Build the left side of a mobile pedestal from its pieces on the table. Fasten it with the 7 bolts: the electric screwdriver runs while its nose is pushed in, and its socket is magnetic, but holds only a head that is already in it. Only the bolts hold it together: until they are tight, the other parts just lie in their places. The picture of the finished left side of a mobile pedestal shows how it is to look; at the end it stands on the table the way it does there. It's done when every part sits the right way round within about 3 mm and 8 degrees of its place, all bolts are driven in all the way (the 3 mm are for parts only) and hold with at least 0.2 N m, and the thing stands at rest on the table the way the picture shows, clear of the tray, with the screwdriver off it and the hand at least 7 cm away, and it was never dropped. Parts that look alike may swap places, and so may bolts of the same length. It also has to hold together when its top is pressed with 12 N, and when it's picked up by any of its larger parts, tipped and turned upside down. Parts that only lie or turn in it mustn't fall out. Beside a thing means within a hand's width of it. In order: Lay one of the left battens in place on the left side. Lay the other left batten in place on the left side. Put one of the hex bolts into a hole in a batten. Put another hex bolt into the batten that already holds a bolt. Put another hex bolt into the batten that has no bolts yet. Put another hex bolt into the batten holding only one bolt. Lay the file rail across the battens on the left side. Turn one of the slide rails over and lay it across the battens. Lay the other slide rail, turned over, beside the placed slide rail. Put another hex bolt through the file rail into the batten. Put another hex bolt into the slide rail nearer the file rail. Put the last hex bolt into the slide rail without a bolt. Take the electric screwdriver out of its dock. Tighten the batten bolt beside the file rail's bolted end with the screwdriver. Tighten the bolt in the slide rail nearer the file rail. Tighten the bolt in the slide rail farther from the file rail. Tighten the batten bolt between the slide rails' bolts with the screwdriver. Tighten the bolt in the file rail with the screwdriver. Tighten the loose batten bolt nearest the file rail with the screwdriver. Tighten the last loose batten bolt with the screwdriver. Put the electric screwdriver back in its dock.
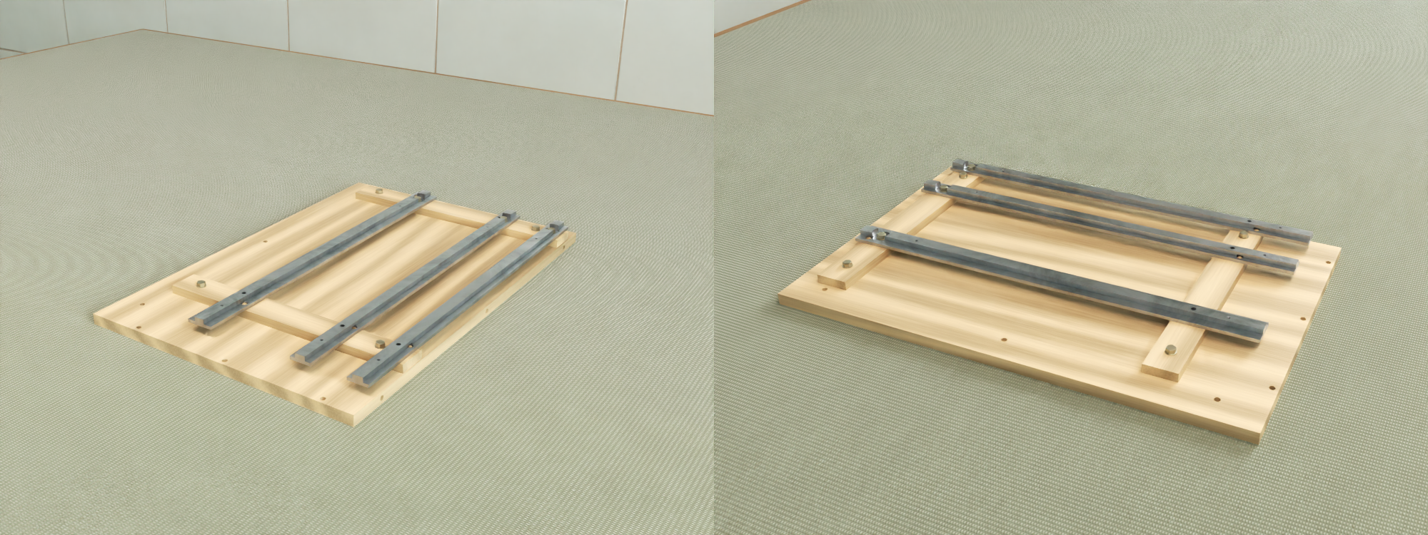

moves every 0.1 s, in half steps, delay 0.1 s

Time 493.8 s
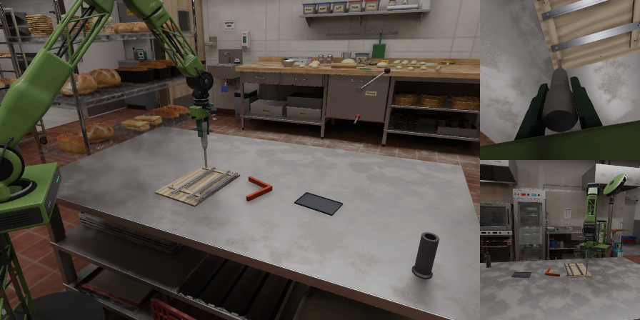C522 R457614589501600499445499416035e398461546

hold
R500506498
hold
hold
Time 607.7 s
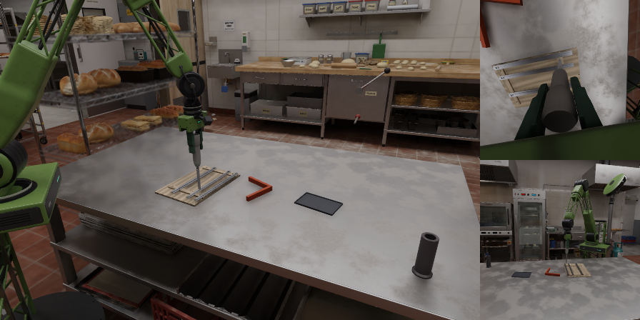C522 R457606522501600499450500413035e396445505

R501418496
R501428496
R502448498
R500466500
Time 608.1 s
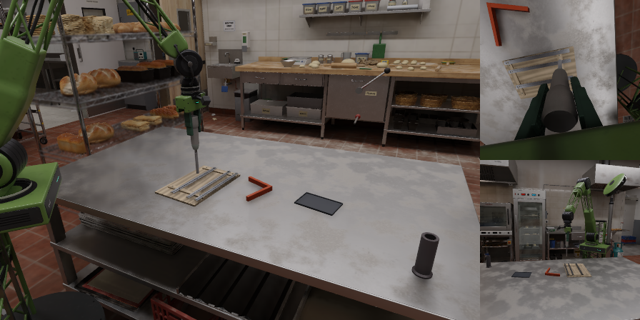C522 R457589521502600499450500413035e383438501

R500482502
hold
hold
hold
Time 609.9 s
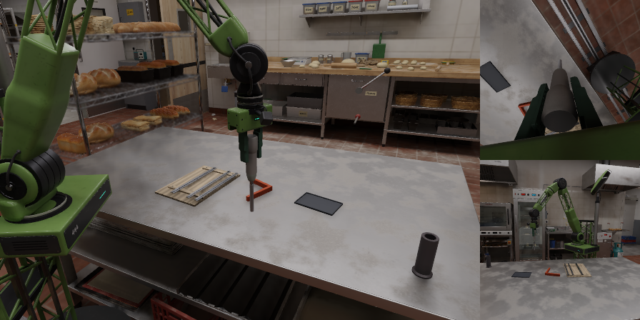C522 R508584436501600498422500438035e426437448

B553475438
B548480444
B541485452
B534489461
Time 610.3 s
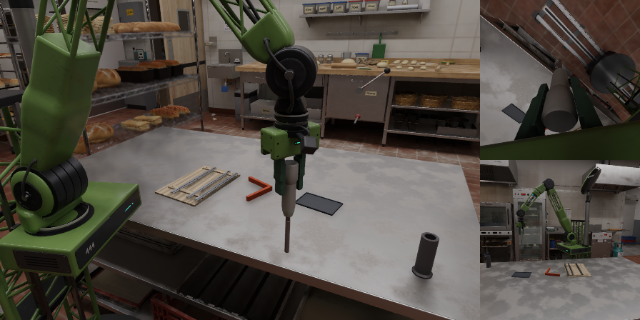C522 R525584394501600498412500453035e446437419

B525493471
B516496482
B506499493
hold
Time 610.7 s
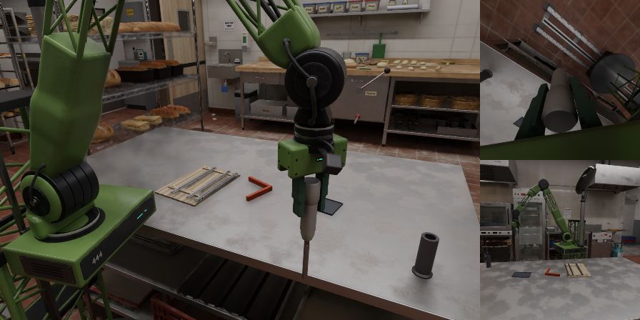C522 R530584376500600498408500460035e455437405

hold
hold
hold
hold
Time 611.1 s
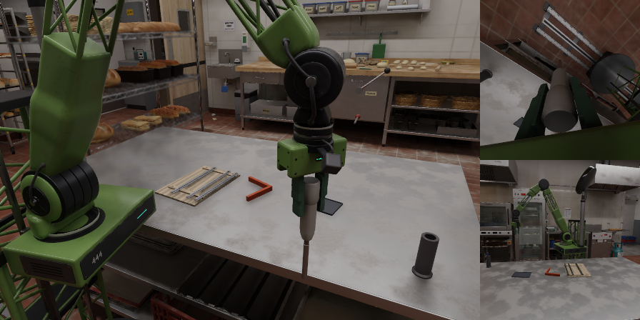C522 R529584377500600498408500460035e455437405

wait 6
R504498503500502500500
R512498504500504500500
R527498510500508500500
R544498518500512500500
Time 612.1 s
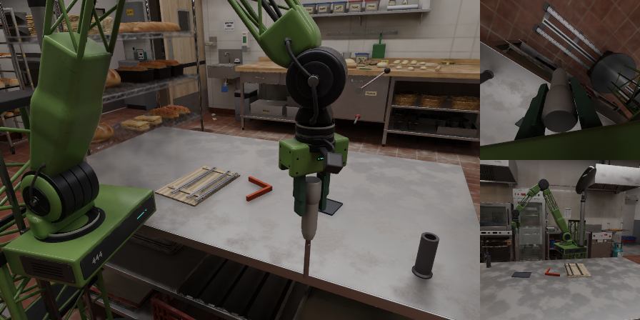C522 R531584377500600498408500461035e456437405

R561498527500518500500
R576496533500522500500
R582496536500524500500
R584498538500524498500
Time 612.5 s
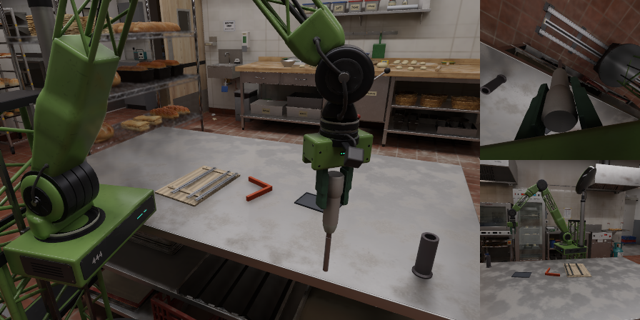C522 R544584383500600498403499474035e464440407

R584496538500524498500
R585496540500524500500
R585498540500524500500
R586502538500526498500
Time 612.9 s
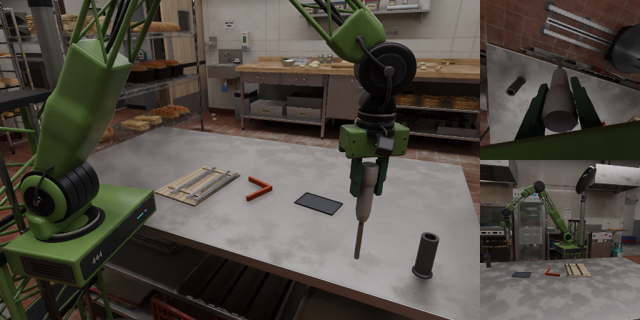C522 R562583391499600498400499493035e476447411

R584500538500526498500
R584498538500524500500
R582498538500524500500
R582500538500524498500
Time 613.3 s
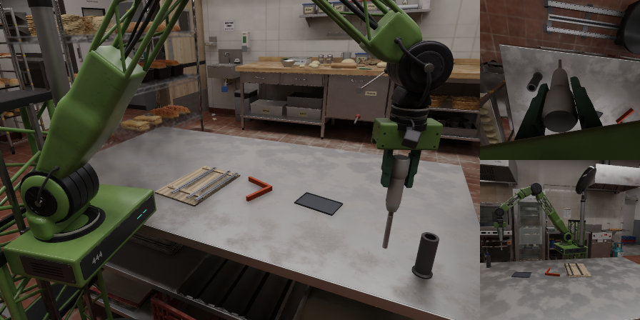C522 R581583400499600498401499512035e488455415

R582498538500524498500
R582496538500524500500
R578498535500524500500
R572504534500522498500
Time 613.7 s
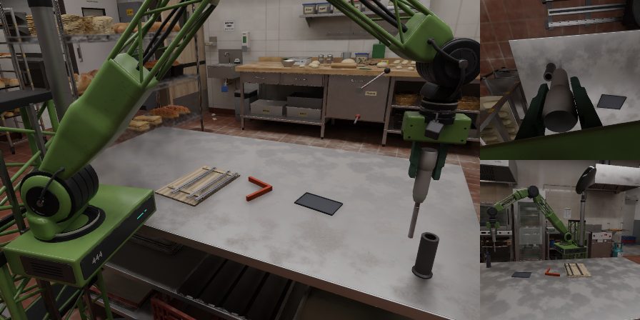C522 R600583408498600498405499531035e500464419

R561510529500518498500
R545516523500514498500
R528514514500508498500
R511510506
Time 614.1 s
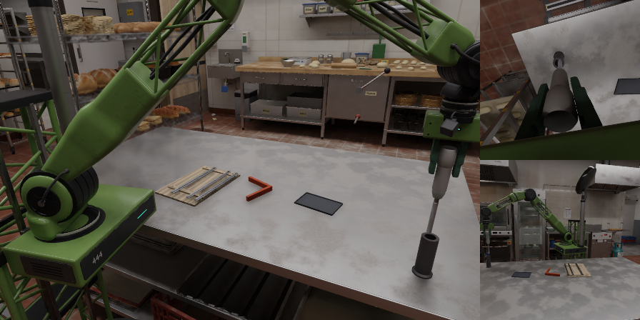C522 R614585415498600498410499544035e509473422

R504504503
hold
hold
hold
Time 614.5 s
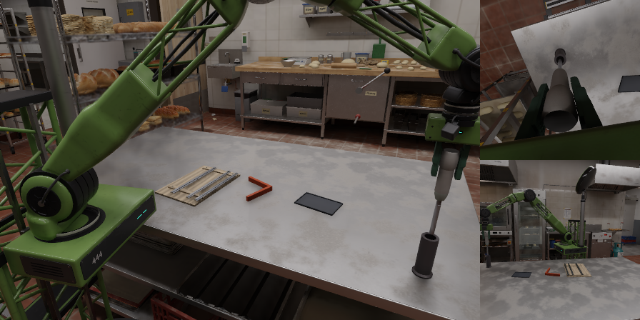C522 R615587416499600498411500545035e511475423

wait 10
R500502500
R500506500
R500512500
R500518500
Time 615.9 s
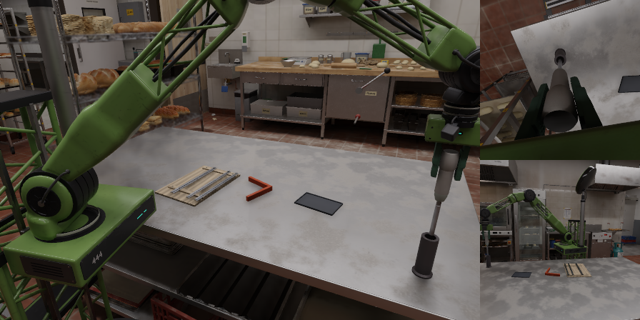C522 R615588416499600498411500545035e511475423

R500528500
R500536500
R500542500
R498546500
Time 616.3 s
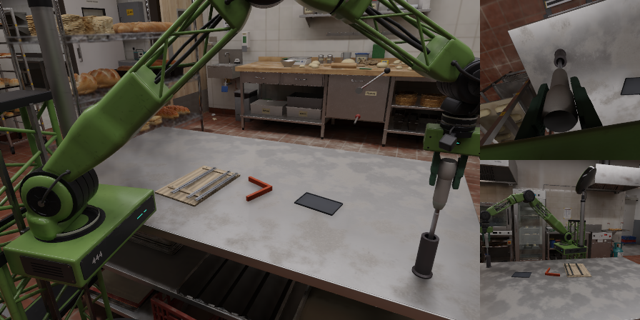C522 R615594416499600498411500545035e513477423

R498546500
R498546500
R500542500
R500534498
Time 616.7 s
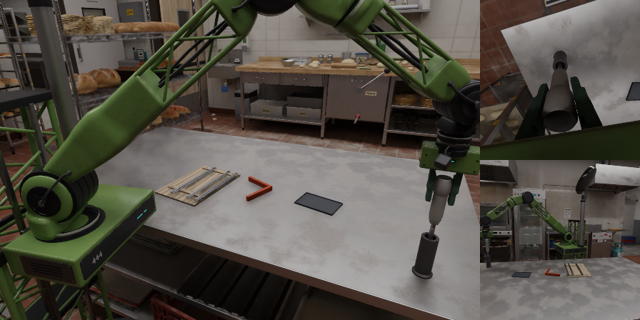C522 R615605416499600498411500545035e517481422

R500522500
R498514500
R500510502
R500510500
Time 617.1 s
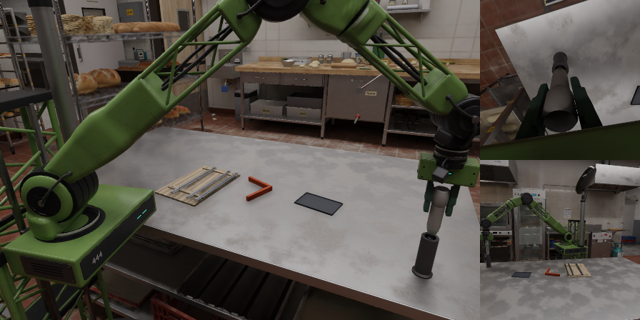C522 R615611415499600498411500545035e519484422

R500510500
R500508500
R500508502
R498508502
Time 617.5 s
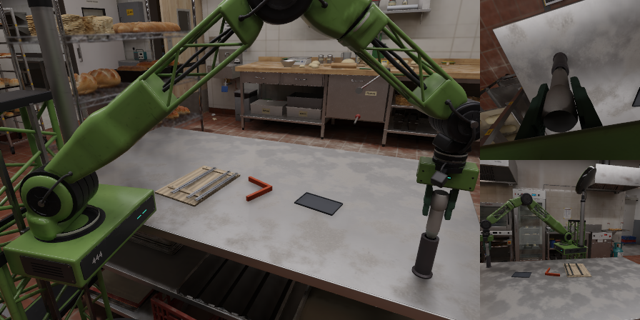C522 R615613415499600498411500545035e520485422

R498508500
R500506500
R502504500
R500502500
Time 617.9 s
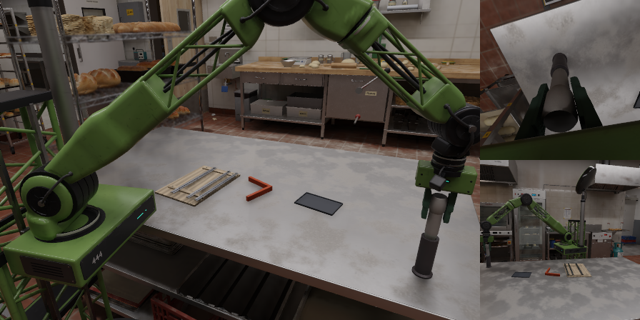C522 R615616416499600498411500545035e521486422

R500500500500500500500
hold
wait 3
R500502502500500500517
hold
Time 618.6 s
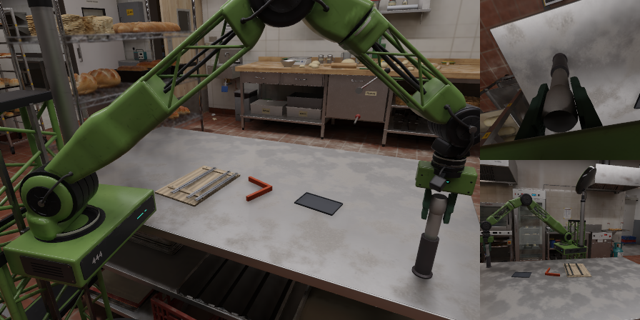C522 R615616416499600498411500545035e521486422

R502500500
R500492498
R500486498
R500472500
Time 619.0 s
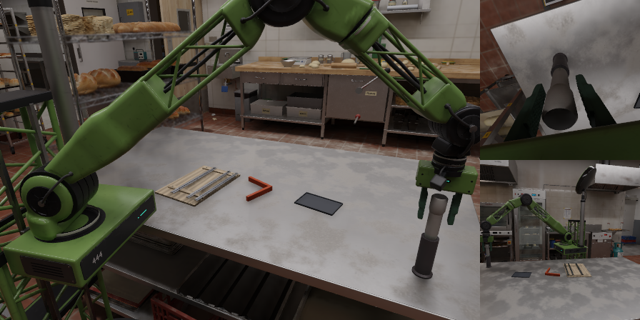C522 R615615416499600498411500545052e521486422

R500456502500500500508
R498438502
R498428500
R500430498
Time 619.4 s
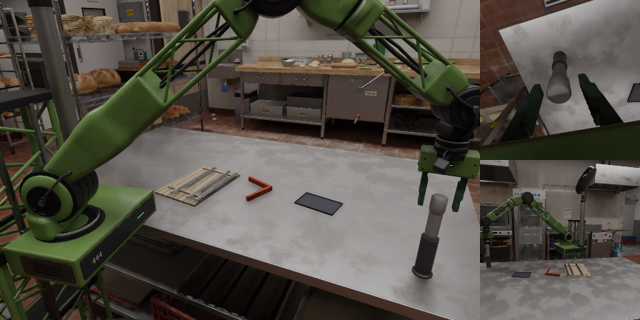C522 R615604416499600498411500545060e517482423

R500442498
R500460498
R500472500
R500486500
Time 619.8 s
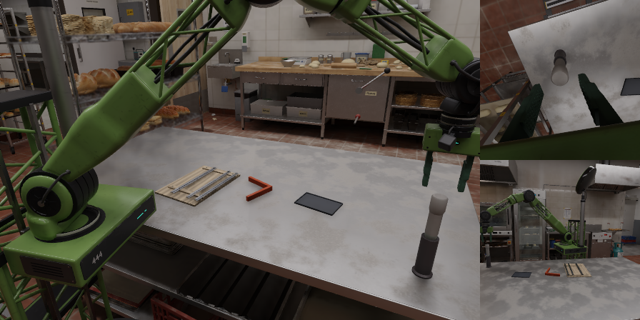C522 R615592415499600498411500545060e513477423

R500496500
hold
hold
hold
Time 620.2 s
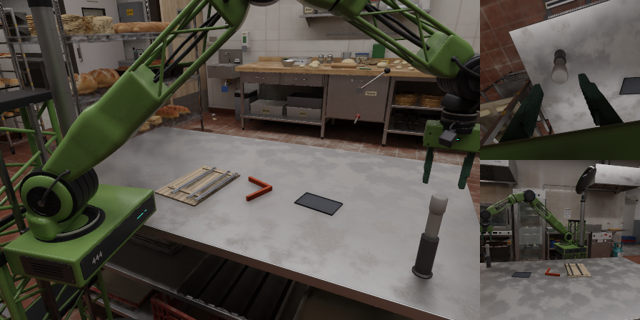C522 R615591415499600498411500545060e512476423

hold
hold
hold
hold
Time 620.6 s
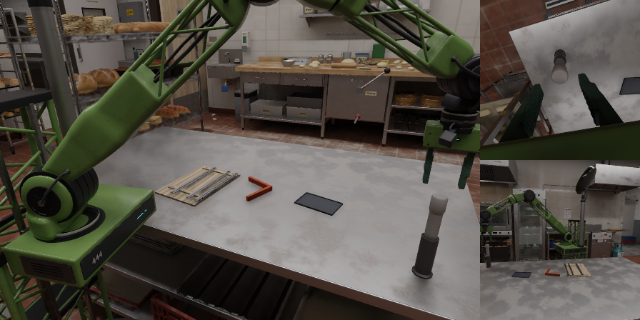C522 R615591415499600498411500545060e512476423

done
